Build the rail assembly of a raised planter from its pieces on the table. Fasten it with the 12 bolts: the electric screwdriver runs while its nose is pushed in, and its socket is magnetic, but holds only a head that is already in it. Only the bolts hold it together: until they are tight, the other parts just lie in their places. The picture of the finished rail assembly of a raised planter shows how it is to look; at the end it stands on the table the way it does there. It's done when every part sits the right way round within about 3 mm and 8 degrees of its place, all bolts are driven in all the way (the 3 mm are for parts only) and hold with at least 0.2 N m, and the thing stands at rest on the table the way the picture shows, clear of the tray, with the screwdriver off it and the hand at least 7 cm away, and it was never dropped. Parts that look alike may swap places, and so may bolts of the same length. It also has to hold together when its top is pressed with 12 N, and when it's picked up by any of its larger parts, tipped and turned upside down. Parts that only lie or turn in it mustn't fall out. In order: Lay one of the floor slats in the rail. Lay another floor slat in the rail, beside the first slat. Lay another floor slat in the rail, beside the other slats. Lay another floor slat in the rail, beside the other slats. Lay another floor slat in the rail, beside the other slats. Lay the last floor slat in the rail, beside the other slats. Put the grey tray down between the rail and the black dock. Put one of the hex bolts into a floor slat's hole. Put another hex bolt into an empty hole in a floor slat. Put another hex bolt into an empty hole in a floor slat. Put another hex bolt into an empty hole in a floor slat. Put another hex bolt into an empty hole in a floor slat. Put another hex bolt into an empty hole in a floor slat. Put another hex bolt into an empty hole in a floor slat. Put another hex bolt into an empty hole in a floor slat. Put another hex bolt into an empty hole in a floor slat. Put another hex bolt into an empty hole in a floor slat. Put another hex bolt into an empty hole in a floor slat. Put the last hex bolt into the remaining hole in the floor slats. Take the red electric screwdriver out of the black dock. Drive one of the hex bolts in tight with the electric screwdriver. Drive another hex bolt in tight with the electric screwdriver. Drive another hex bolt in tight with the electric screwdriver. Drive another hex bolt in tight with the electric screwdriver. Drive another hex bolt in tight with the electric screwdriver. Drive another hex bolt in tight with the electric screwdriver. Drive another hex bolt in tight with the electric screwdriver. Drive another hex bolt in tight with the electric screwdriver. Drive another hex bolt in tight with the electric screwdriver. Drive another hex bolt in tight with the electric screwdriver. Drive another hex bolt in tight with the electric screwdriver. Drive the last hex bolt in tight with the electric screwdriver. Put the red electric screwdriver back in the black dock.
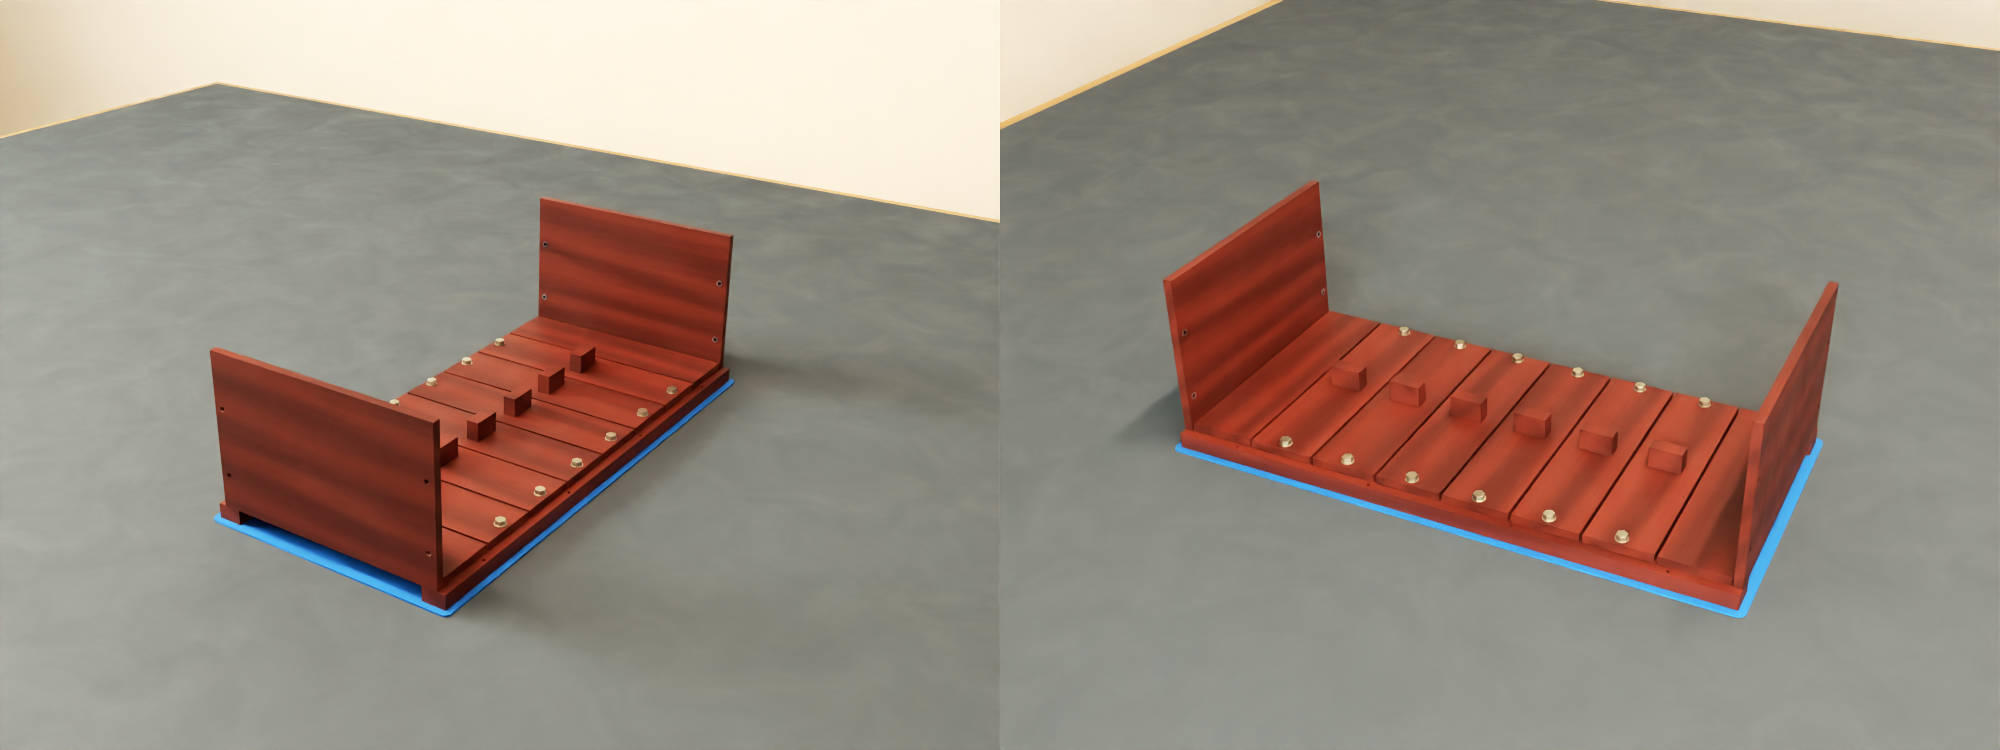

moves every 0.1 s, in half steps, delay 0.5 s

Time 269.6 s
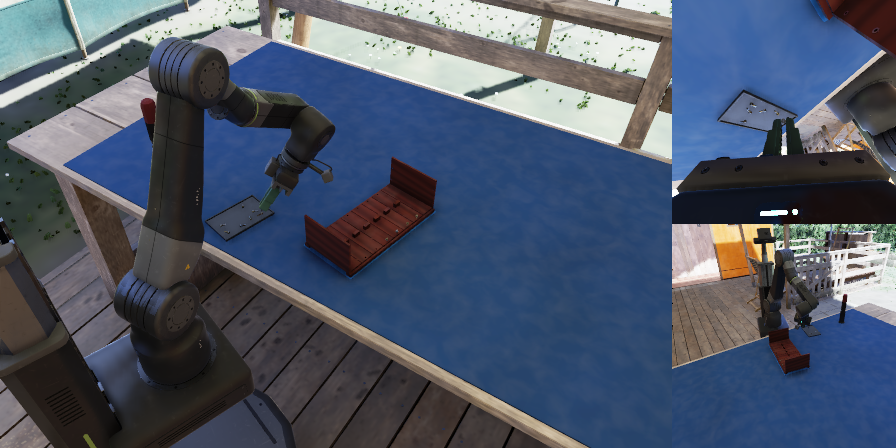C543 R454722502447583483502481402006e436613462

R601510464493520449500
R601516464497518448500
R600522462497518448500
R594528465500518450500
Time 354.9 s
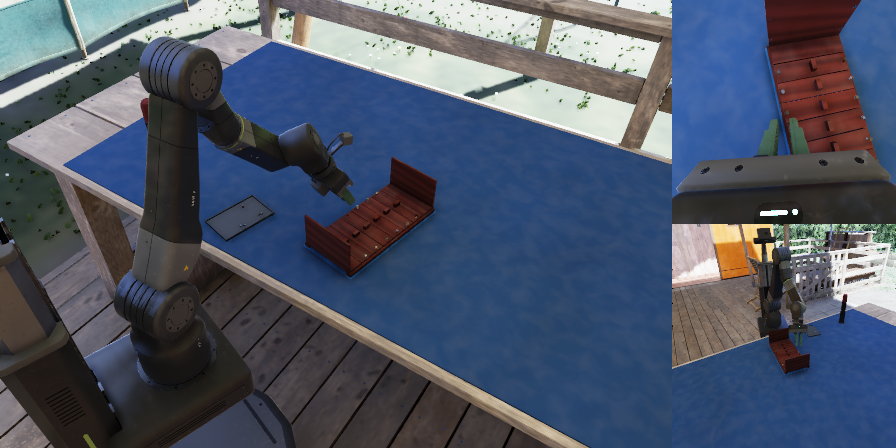C543 R501727513545587522565485425015e432609455

R460498492478460482500
R457498492477460481500
R457498492476460482500
R460498492476460482500
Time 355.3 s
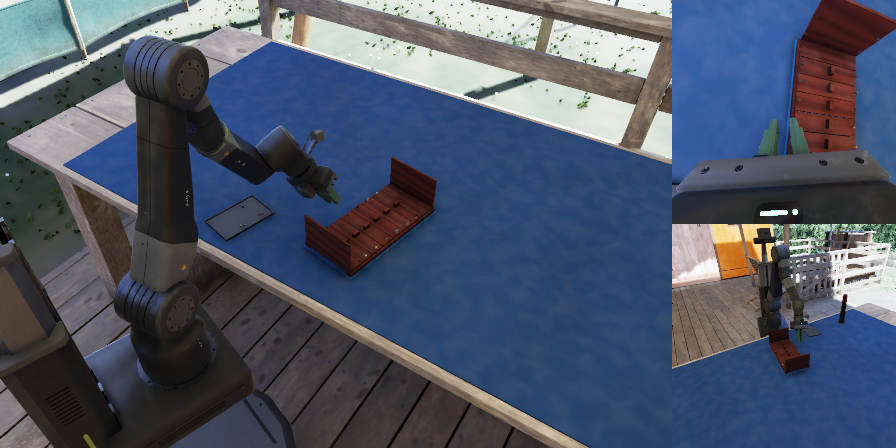C543 R493727512549584523580468450015e429608453

R460498492476460482500
R459498494476460482500
R459496494474462481500
R457498492474462481500
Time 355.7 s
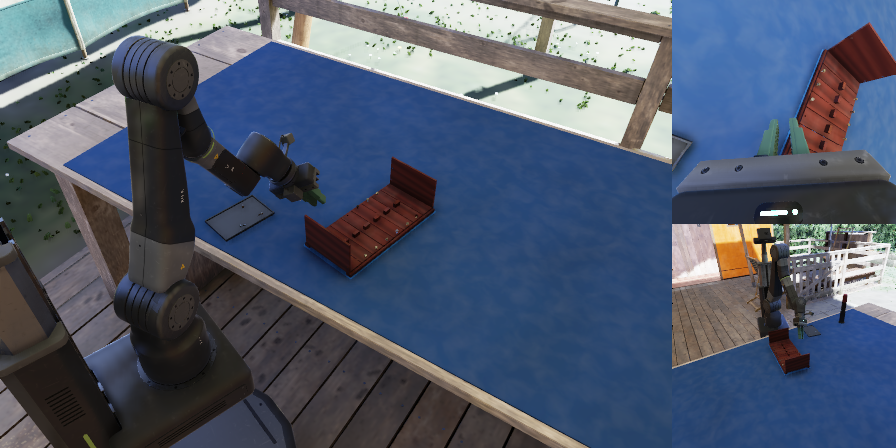C543 R484726511553581525585450483015e426606450

R457498492474462481500
R460498492473462479500
R459498491471464481500
R459496491471464481500
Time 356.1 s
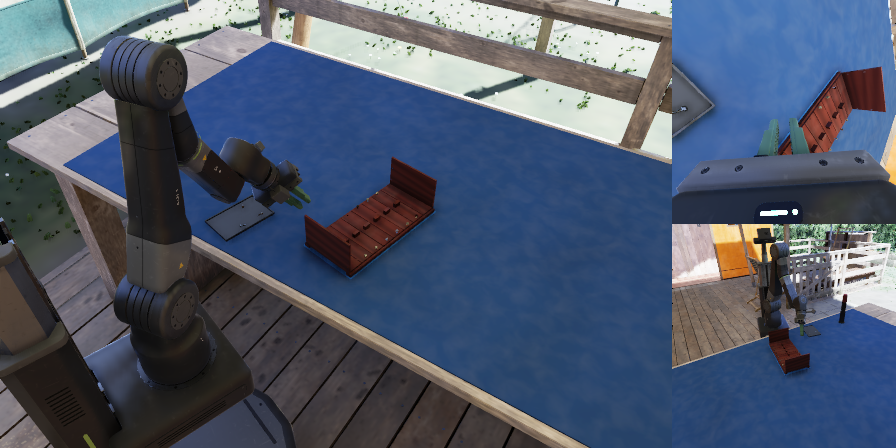C543 R475726509556578526577438519015e422605448

R460498492471464481500
R460498492471464481500
R459498494470464479500
R459498494471466478500
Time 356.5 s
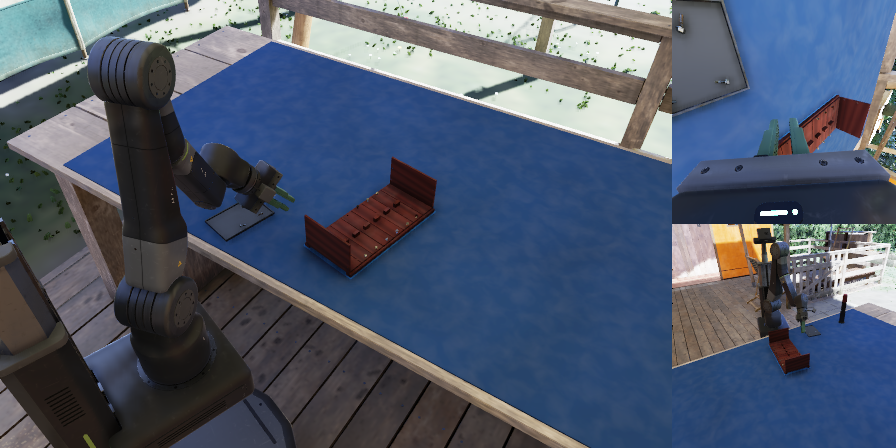C543 R466725508561575528556435551015e418604446

R460500492470466479500
R460498492470466479500
R460496492470466479500
R460498492468468478500
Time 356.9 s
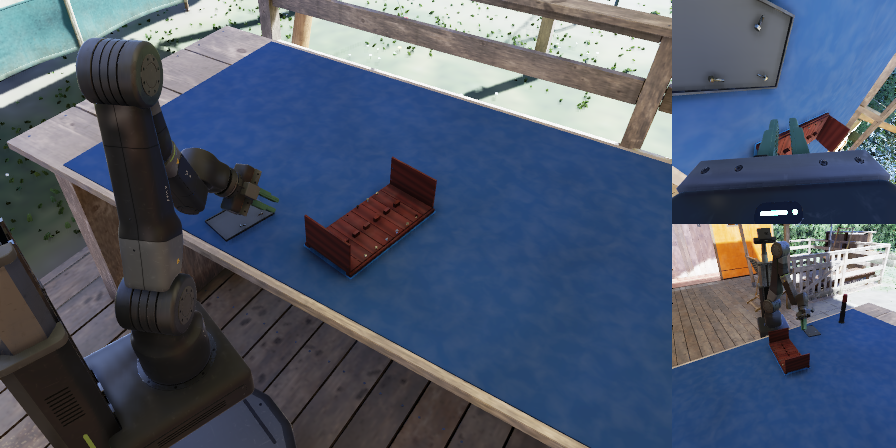C543 R457725506564571529529443577015e414604446

R460500492467468480500
R460506492468470481500
R464514494473472482500
R472524495477478484500
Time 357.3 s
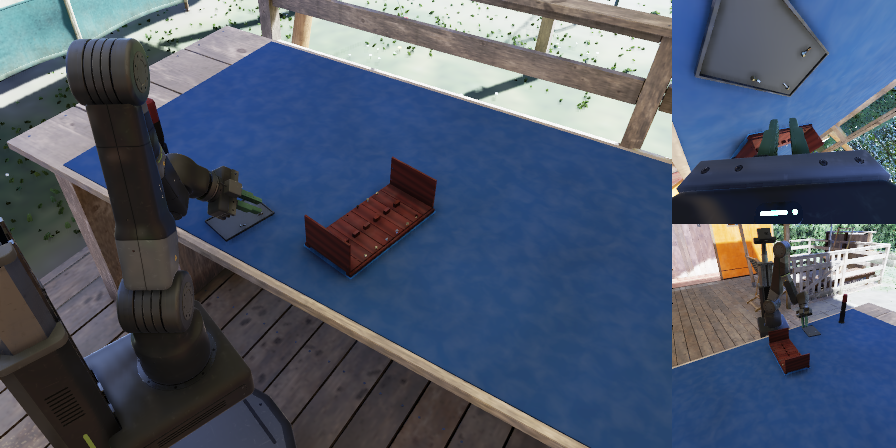C543 R448724505568567530498460592015e409604447

R484534496484486490500
R493532496493494496500
R500518497
hold
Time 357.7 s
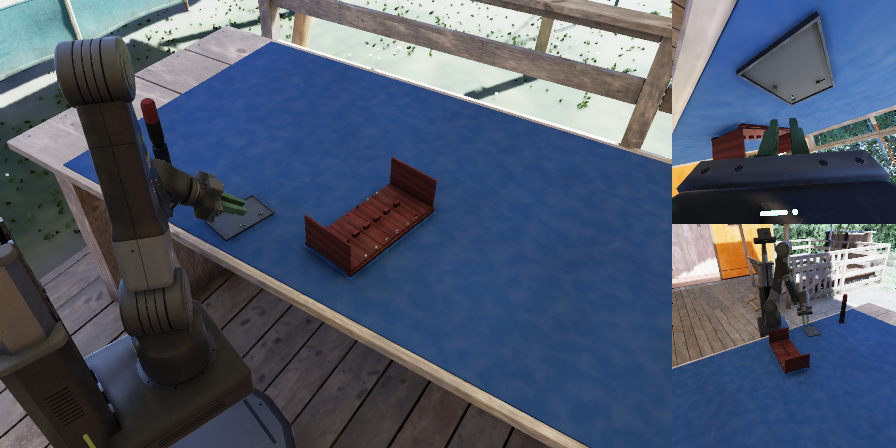C543 R439725504571563531471486595015e404605449

hold
hold
hold
hold
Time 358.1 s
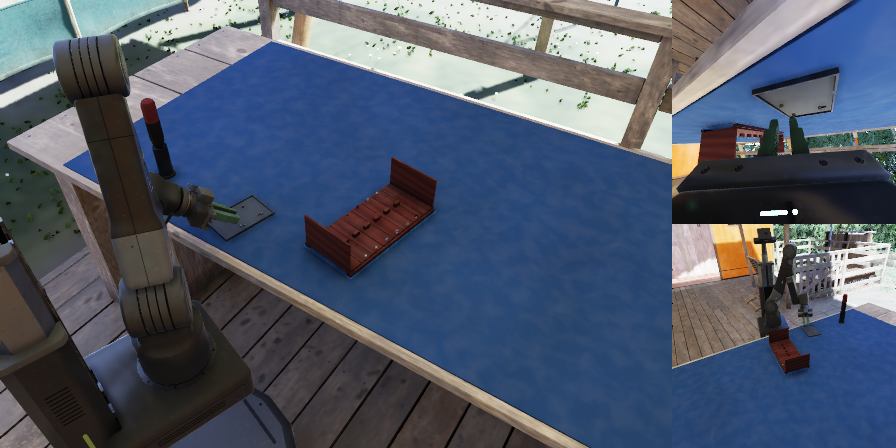C543 R435731503572561532459500591015e399609458

hold
hold
hold
hold
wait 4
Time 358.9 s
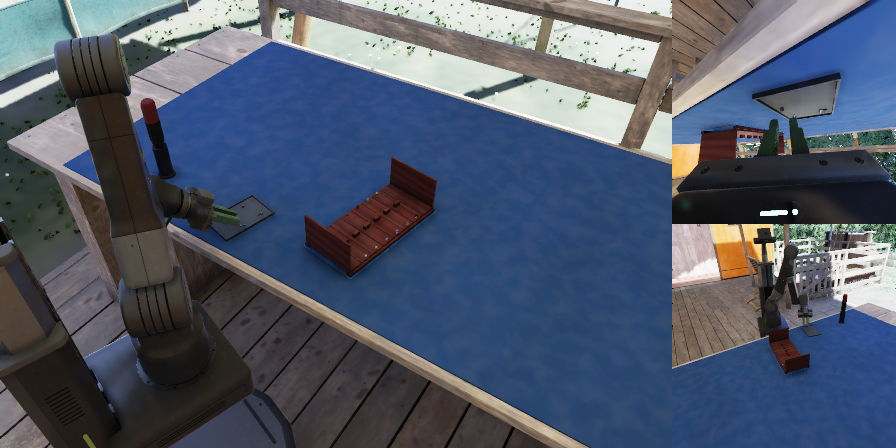C543 R435732503572561532459500591015e399609459

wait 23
R500500500500500500495
R506504500500504500500
R513510501499508501500
R516514501499512501500
R514514503500512500500
R510512501
R506510500500502500500
R501504501
R500502503
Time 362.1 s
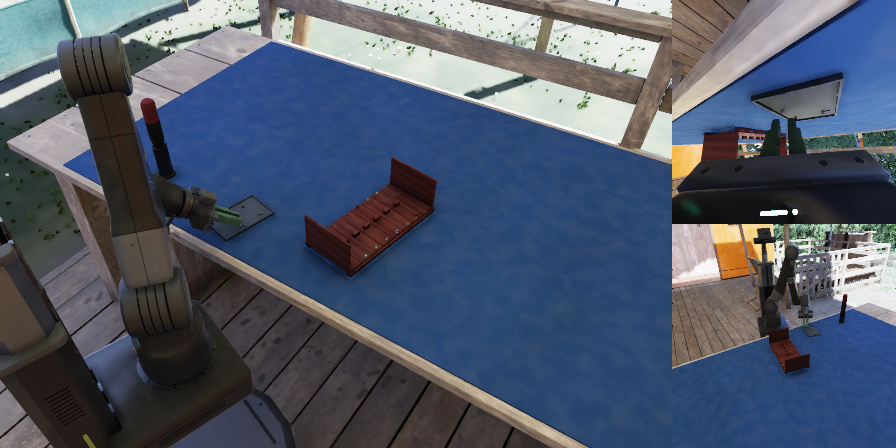C543 R436733503573562529463500593010e399610461

R499500504
R499500504
R499500504
R499502501
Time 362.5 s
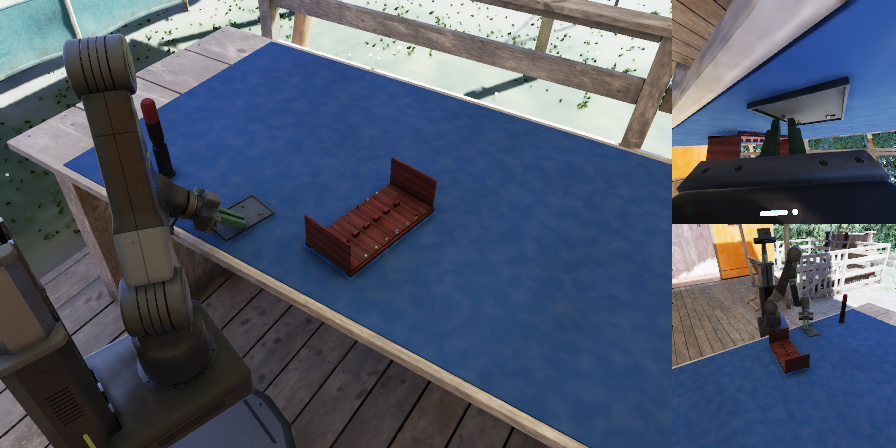C543 R438736504574562525467500594010e399612466

R499506499
R500506497
R500504497
hold
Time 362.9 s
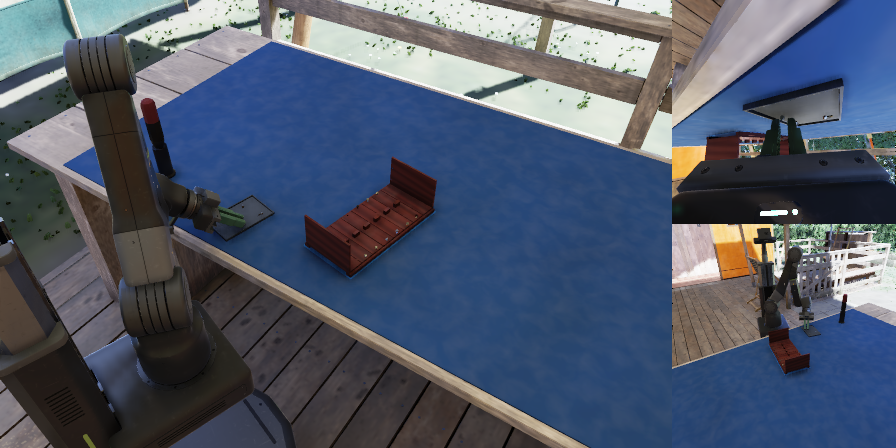C543 R438736505574562525467500594010e398612467

hold
R501502499500500500490
hold
hold
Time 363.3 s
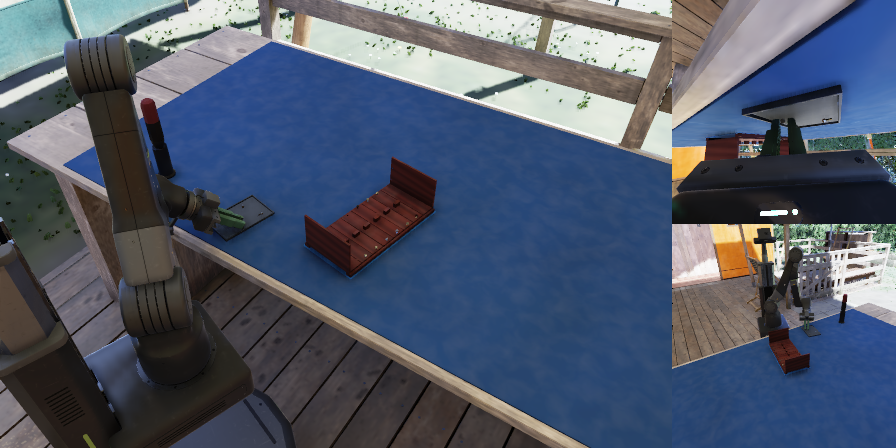C543 R437737505574562526467500594010e398613468

hold
hold
R501502499
hold
hold
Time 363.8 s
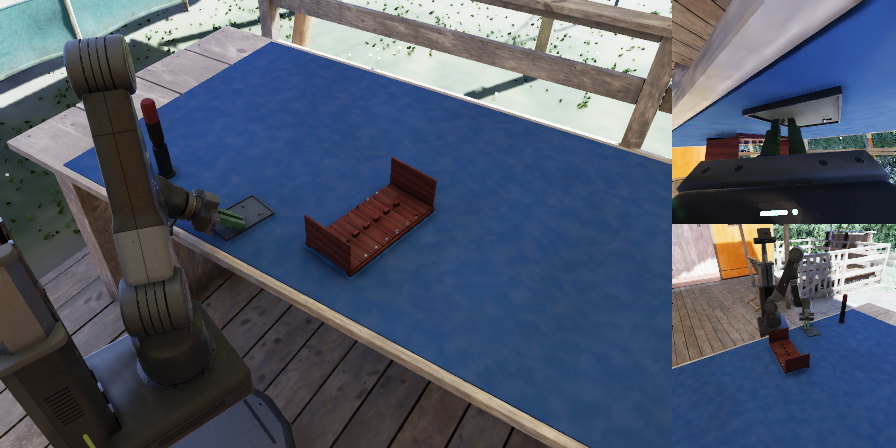C543 R437737505575561526467500594010e398613469

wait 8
R503498500500502503500
R507482498504504504500
R513466498511508505500
R523464499520518511500
R531474502527526515500
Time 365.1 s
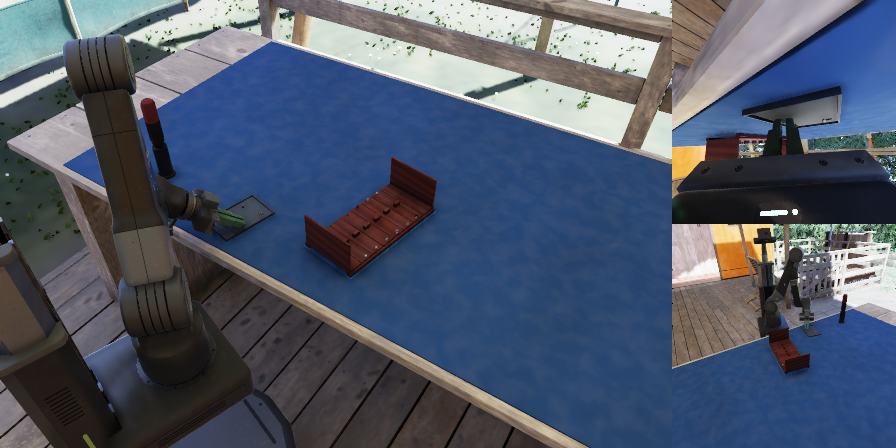C543 R437737505575561526467500594006e398613469

R537484502533530518500
R537492502534530519500
R535494501533532518500
R537494499533532518500
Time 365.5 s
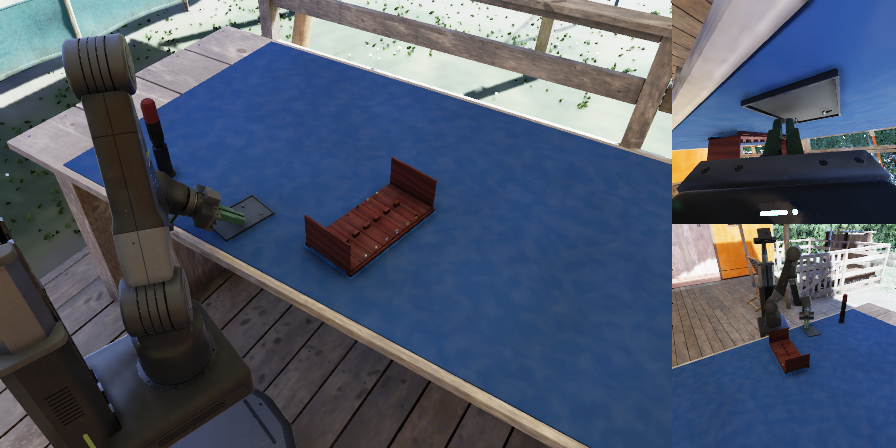C543 R438733505574562526470496595006e400610463

R537496499533532518500
R537496499532532519500
R535496501532534519500
R537496502532534519500
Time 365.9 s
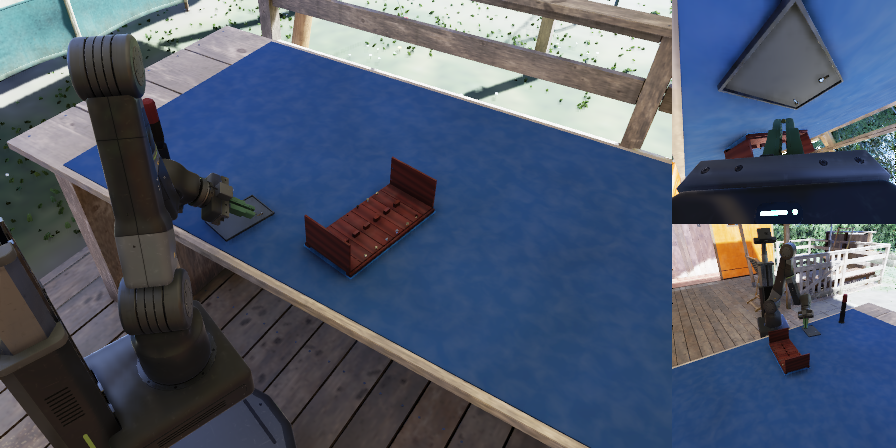C543 R446729505571566525493471596006e406607456

R537496502532534519500
R538494501530534518500
R537494499530536518500
R535496501530536518500
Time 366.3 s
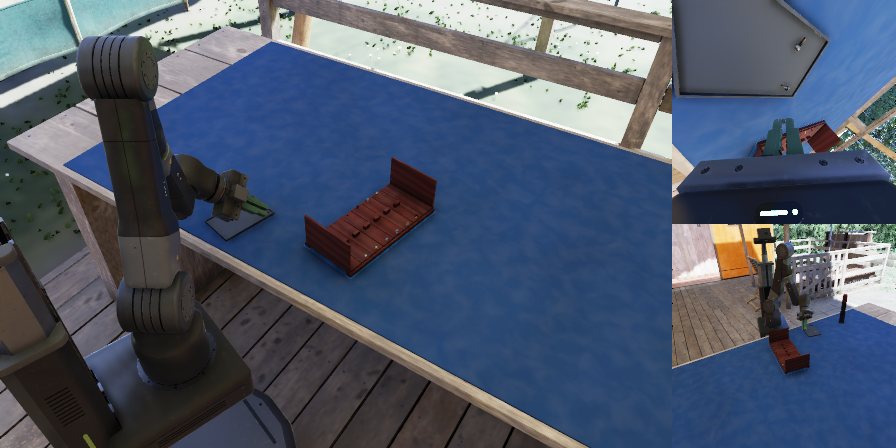C543 R454729506567570524521450584006e412606452

R537496502529536519500
R537496502527536518500
R535496501527538518500
R535496501527538518500
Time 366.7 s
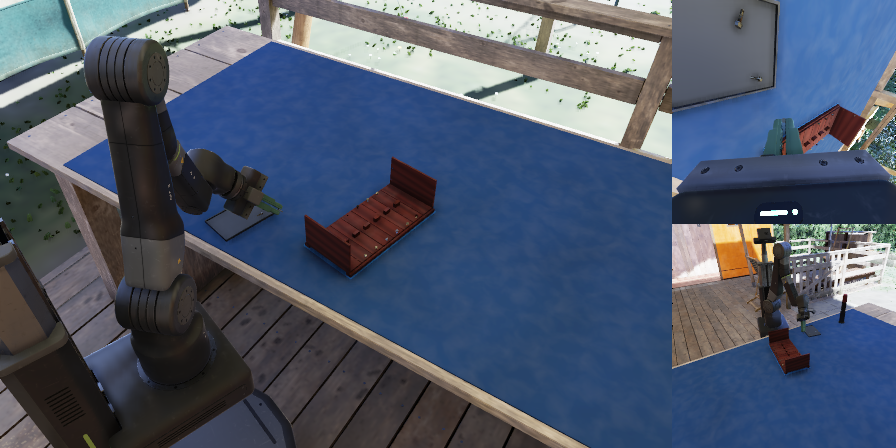C543 R462728506563574524549438561004e416605449

R535496501527538518500
R538494501527538518500
R537494499524538518500
R535494501524538518500
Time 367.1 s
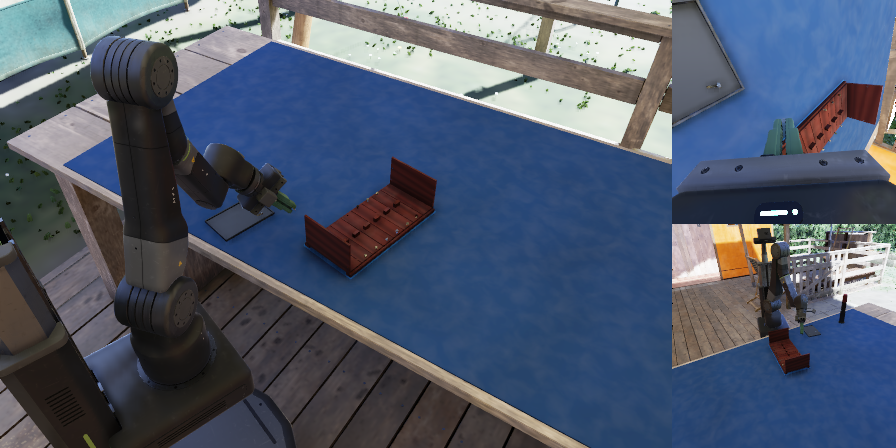C543 R470727506559577524571436530004e419605448

R534494502524540518500
R535494501524540518500
R535494501523540516500
R535494501523540516500
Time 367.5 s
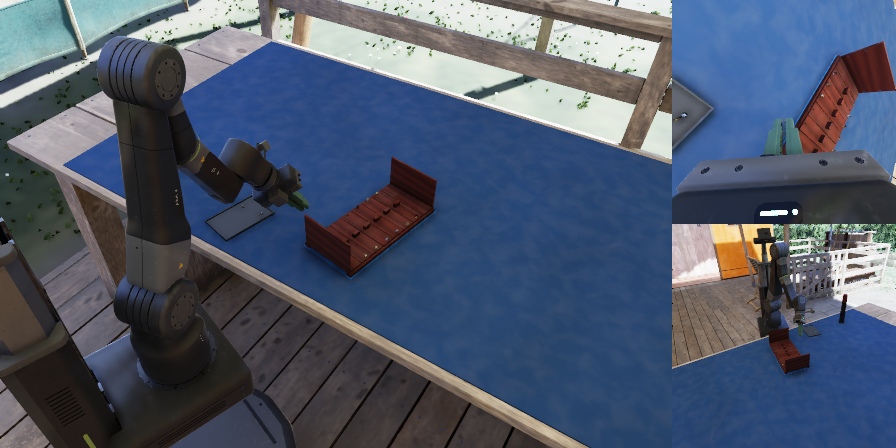C543 R478726507555580523583445495004e422605447

R535494501520542517500
R535494501520542517500
R535496501520540517500
R535500501520540517500
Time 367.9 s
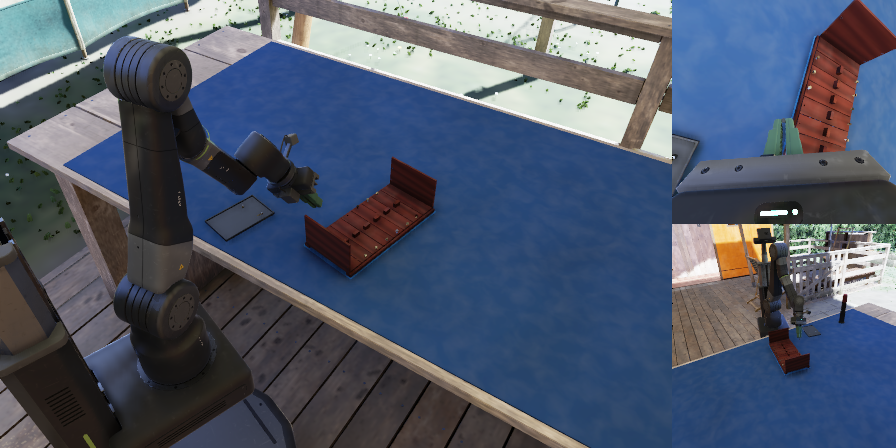C543 R486725507550583523583461461004e424605447

R531508502517536514500
R525518499514530511500
R516528498509520508500
R507530498504510504500
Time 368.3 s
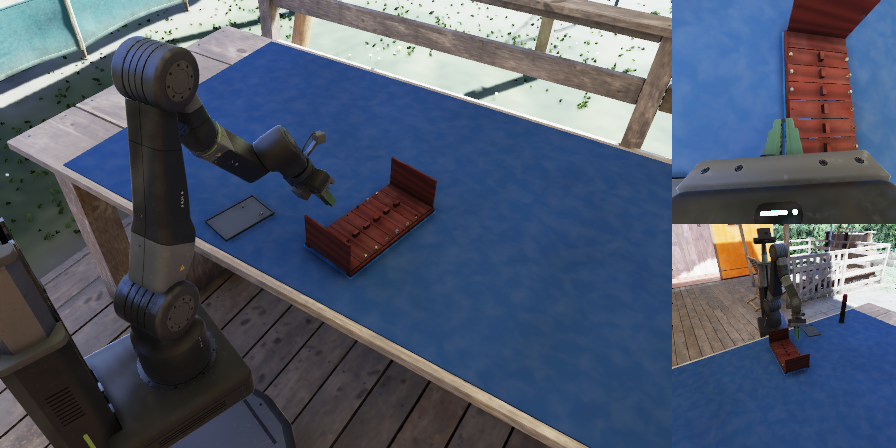C543 R494724508546586522570480431004e427606449

R503518500
hold
R499500499
hold
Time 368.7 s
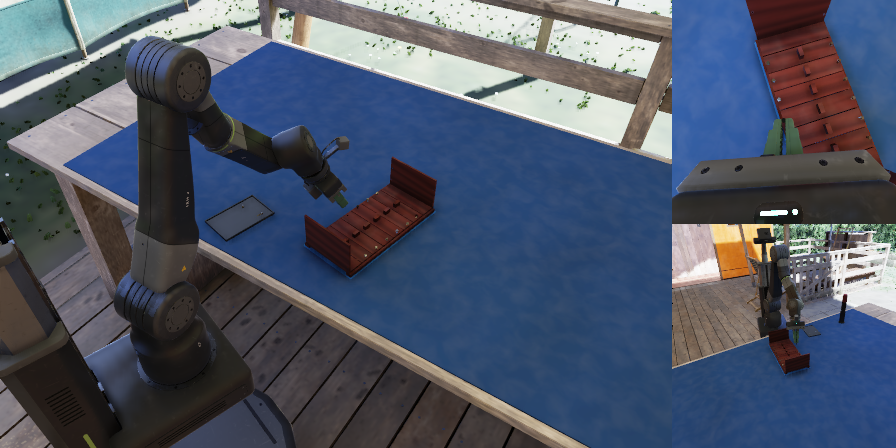C543 R501726508542588521550497413004e431608452

hold
hold
hold
hold
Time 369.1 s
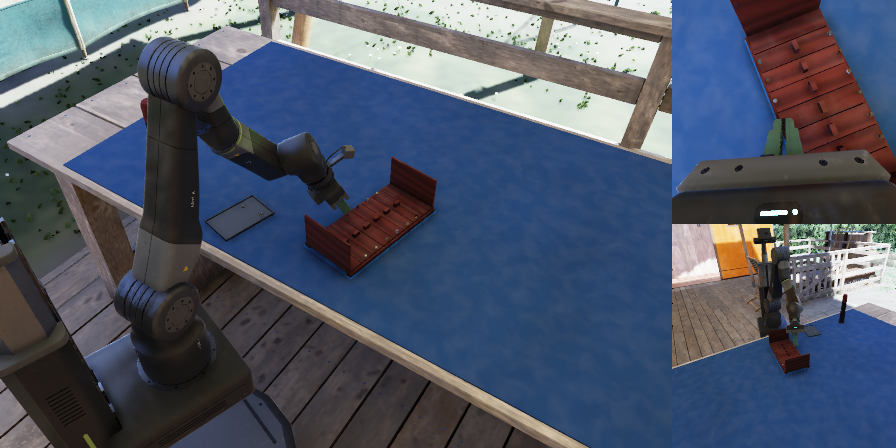C543 R502731508542588521546500411004e434610455

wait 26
R499500499
R499504499
R497508497
R500510497
R500508497
R499504499
R497502497
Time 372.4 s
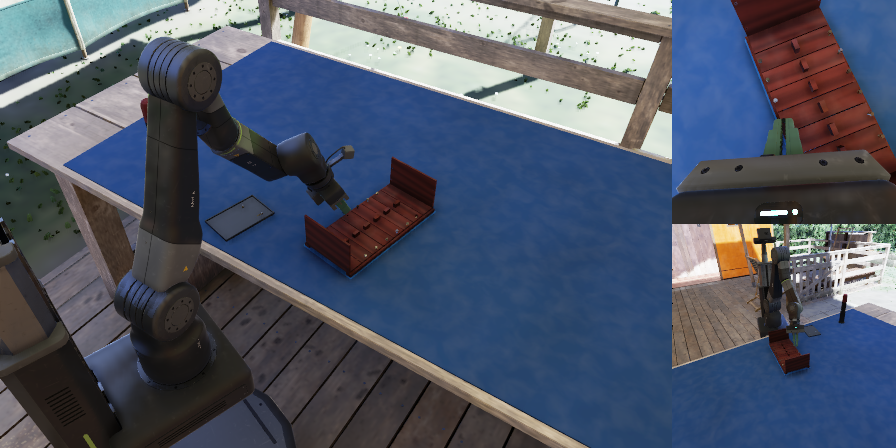C543 R501731508542588521546500411004e434610455

R499502499
hold
R501500501
R503500500
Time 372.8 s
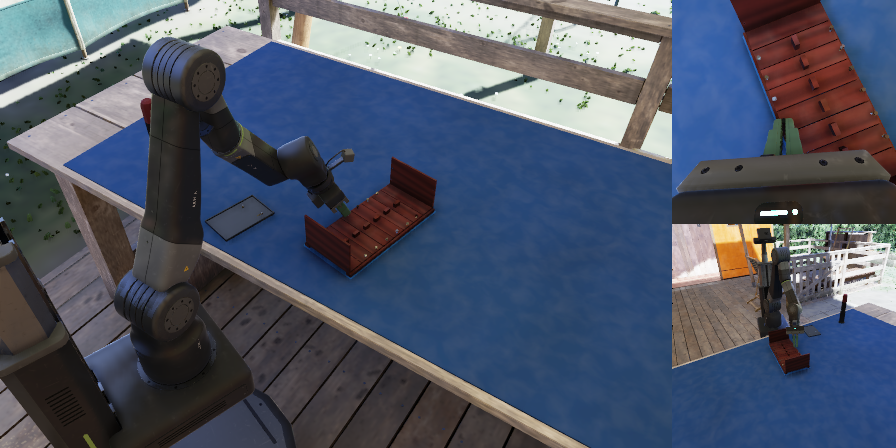C543 R501733508542588521546500411004e435610456

R501500496
hold
R498500496
R497500497
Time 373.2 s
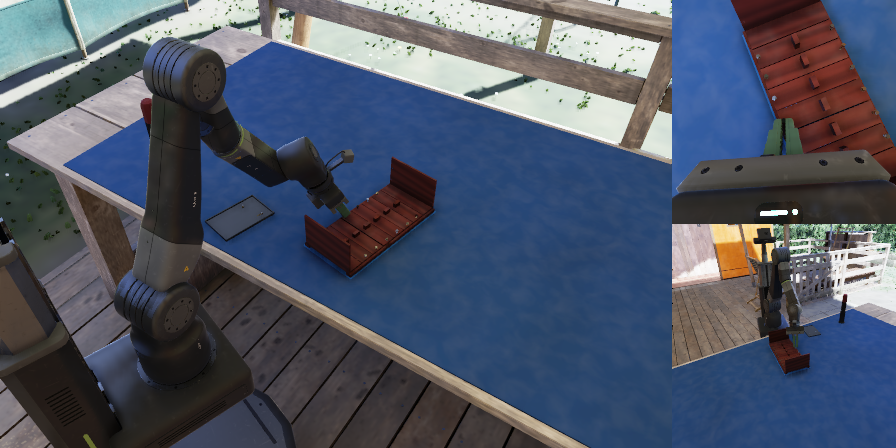C543 R501734508542588521546500411004e435610456

R499500499
R500500500
hold
hold
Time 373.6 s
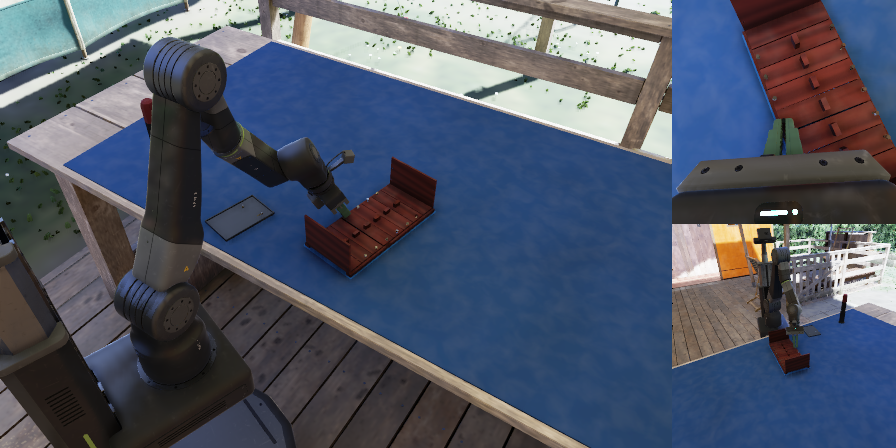C543 R501734508541588521546500411004e436611456

hold
hold
hold
hold
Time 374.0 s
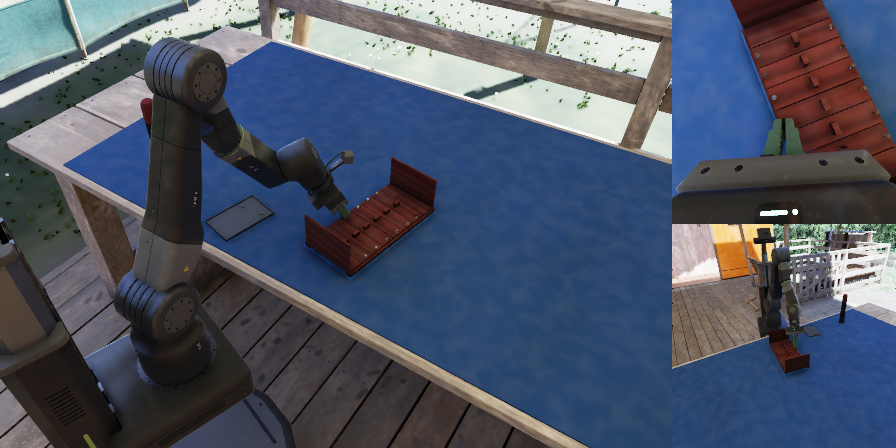C543 R501734507541589521546500411004e436611456

hold
hold
hold
hold
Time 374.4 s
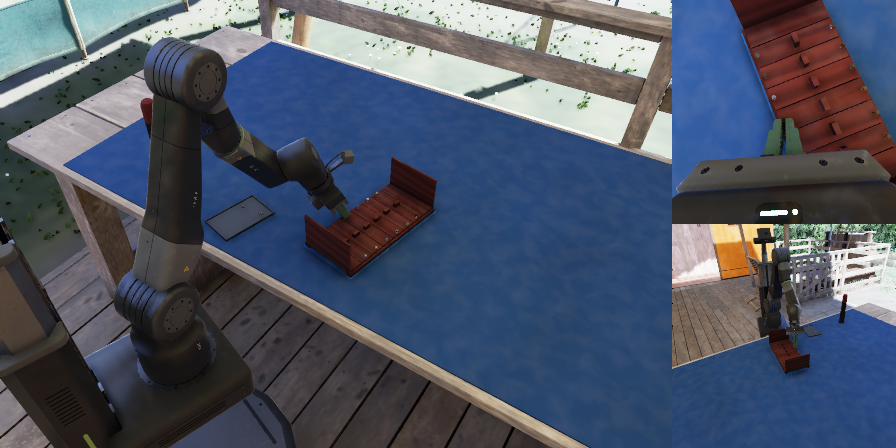C543 R501734507541589521546500411004e436611456

hold
hold
hold
hold
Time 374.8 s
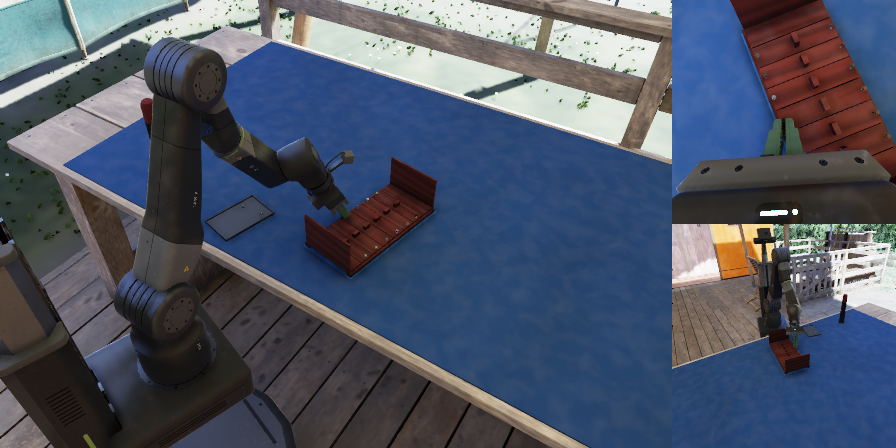C543 R501734507542588521546500411004e436611456

hold
hold
hold
hold
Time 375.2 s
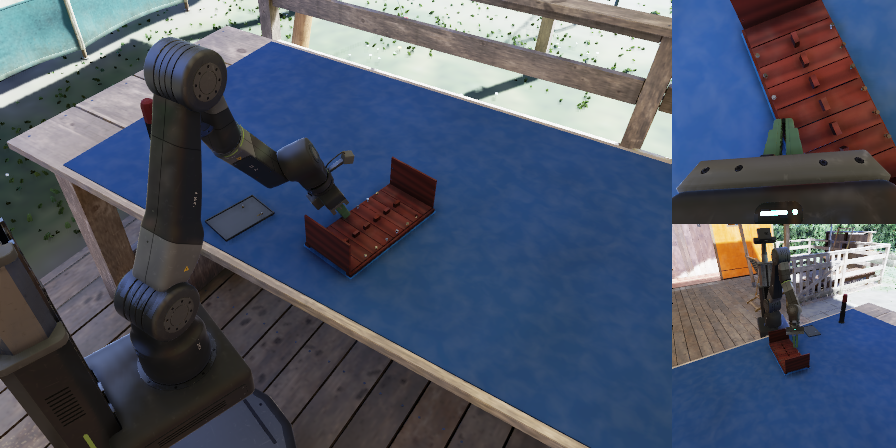C543 R501734507542589521546500411004e436611456

hold
R500498500500500500515
R500498500500500500507
hold
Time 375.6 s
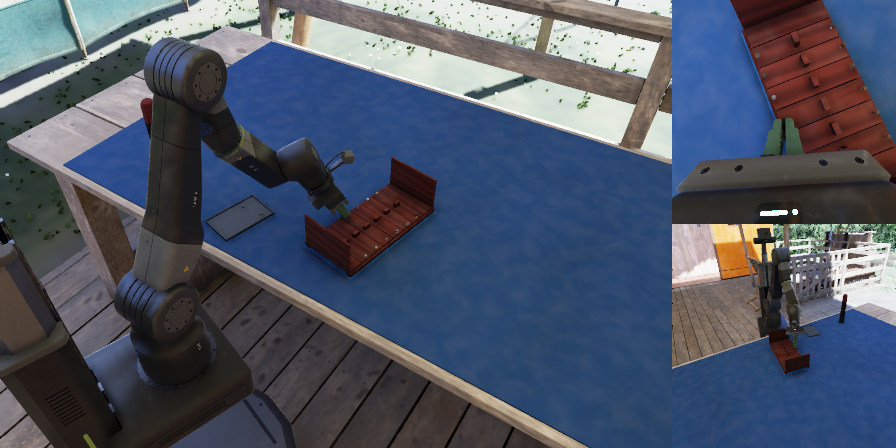C543 R501734507542588521546500411004e436611456

hold
hold
hold
hold
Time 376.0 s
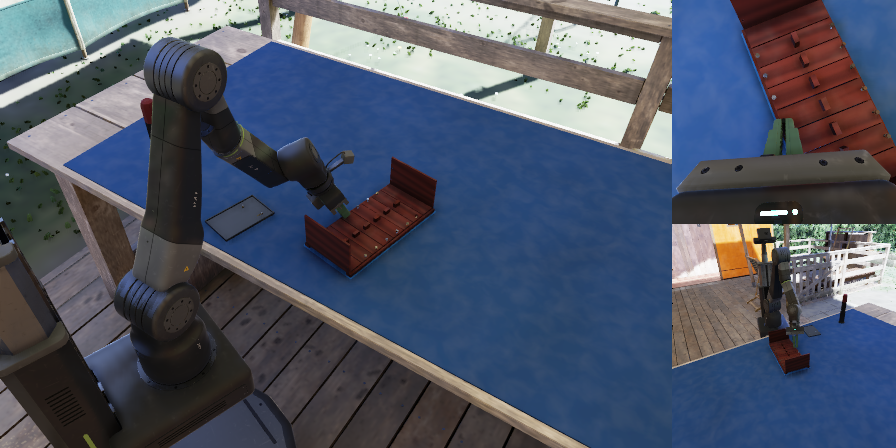C543 R501734507541589521546500411004e436611456

hold
R499488499499500501500
R492470500496500507500
R475464503490500516503
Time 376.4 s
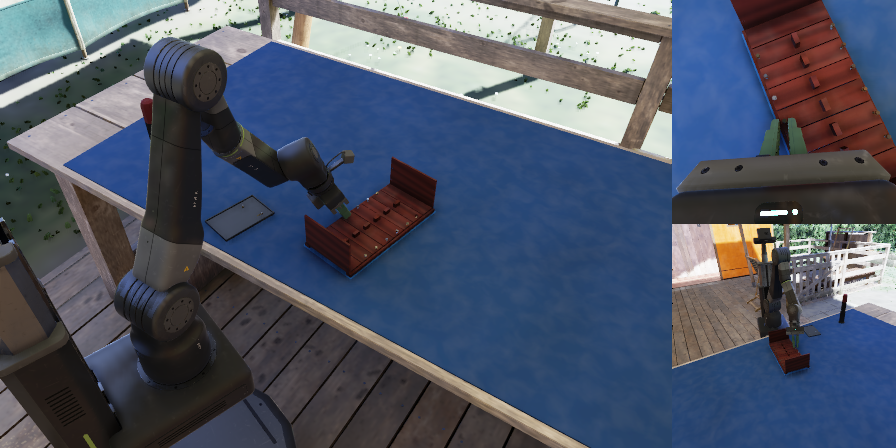C543 R501734508541589521546500411011e436611456

R453472505482500530500
R437486509477500542500
R429494510476498546500
R430498510474498547500
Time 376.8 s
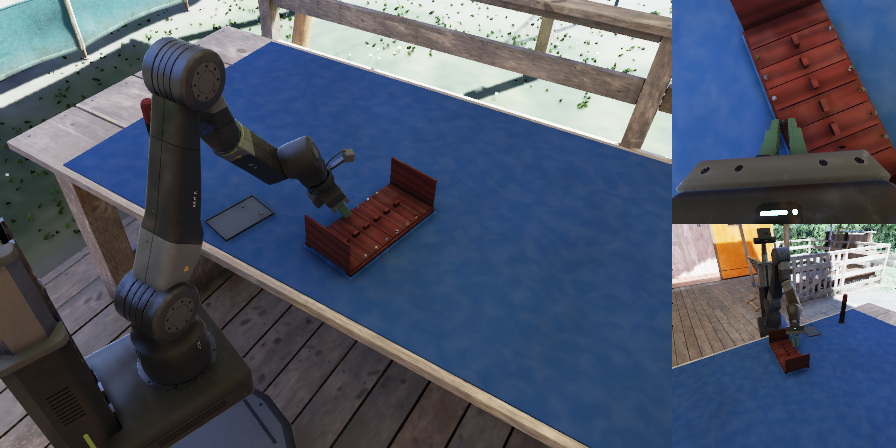C543 R501732507541589520546499411011e435610456

R432498510474498547500
R432496510474498547500
R431496509474498547500
R432496507474498547500
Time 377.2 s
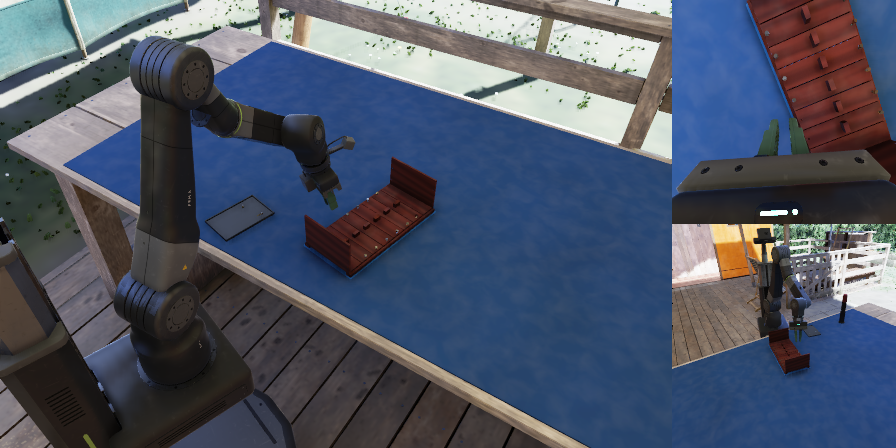C543 R491727509519598508546498411014e431609454

R432494507474498547500
R432492507474498547500
R434492506476498546500
R438500507477500544500
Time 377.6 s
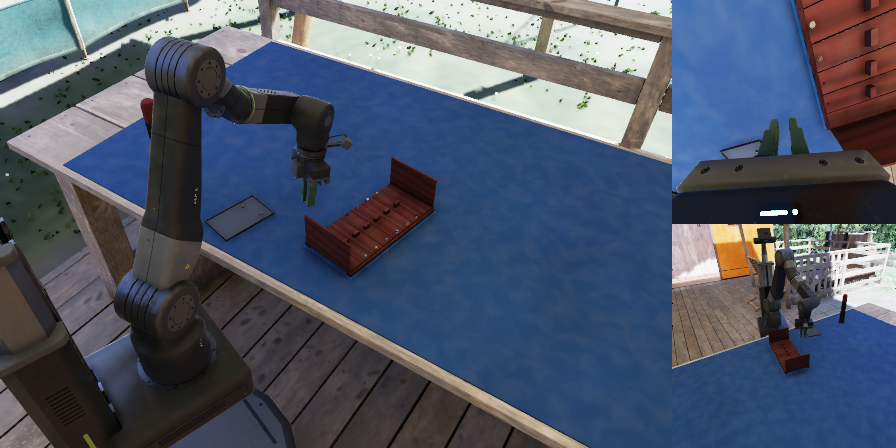C543 R476727511485598489548497412014e434613462

R442510506478500540500
R456520502482500533500
R475530501489500520500
R490526499
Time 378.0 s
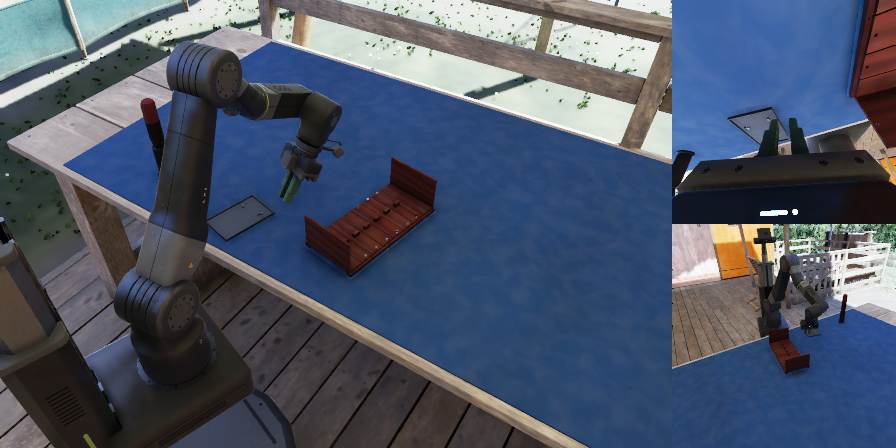C543 R462726513453584471550498414014e439619473

R496512499
hold
R500500497
hold
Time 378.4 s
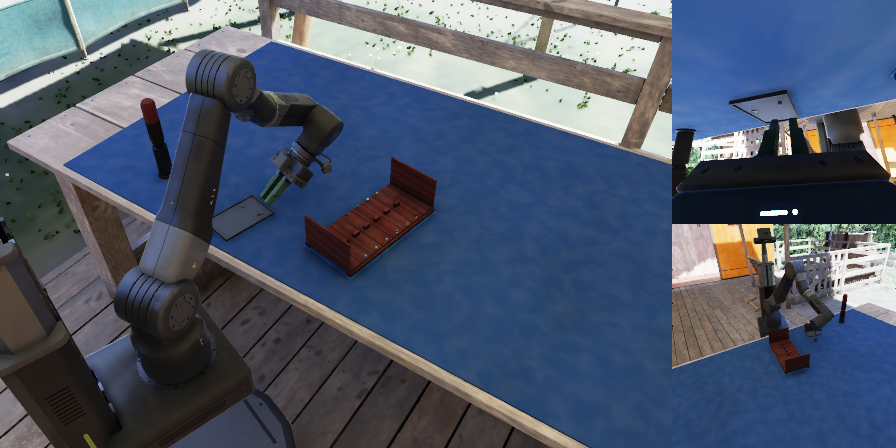C543 R451729515434563460551499414014e444628483

R500498497499500501500
hold
hold
hold
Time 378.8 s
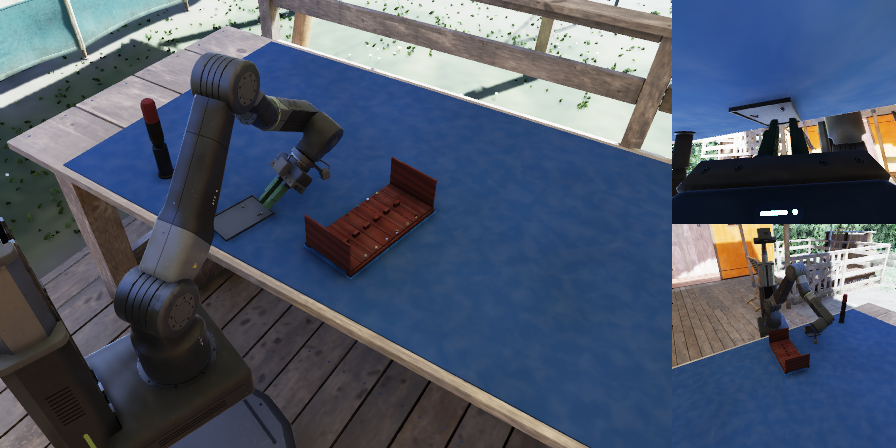C543 R450731515433562460551499414014e445631486

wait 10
R497502497501502499495
R490510493
R484516490501504501500
R483518492501504501505
R488518492500504500500
